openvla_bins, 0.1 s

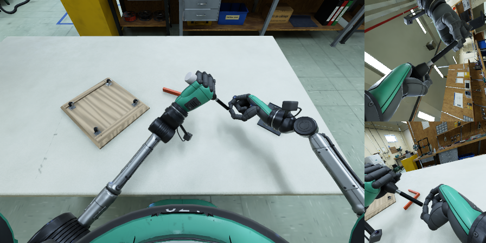R 161 -37 546, -83 23 51, 5 -88 48, 0, tips 18 41 106, 19 54 107, 7 45 63, -10 43 56, -22 42 51. L 76 -146 489, 24 -86 45, -78 11 62, 0, tips 35 -64 102, 20 -37 68, 6 -36 68, -9 -32 63, -22 -31 61. Base. Head 0 52. Camera 562, 0 -54 -84

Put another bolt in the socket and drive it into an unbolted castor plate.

128 128 128 128 128 128 0 128 128 128 128 128 128 128 128 128 128 128 128 128 128 128 130 127 126 137 133 136 0 128 128 128 128 128 128 128 128 128 128 128 128 128 128 128 128 128 128 128 128
